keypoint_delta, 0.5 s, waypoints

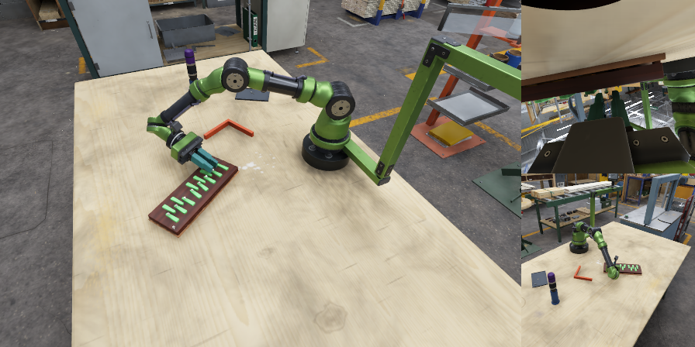R -148 617 631, 81 32 -49, 51 0 86, 15. Camera 1430, 1 72 70, 100 -1 0

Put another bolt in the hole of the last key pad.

R516470533467513472482513472
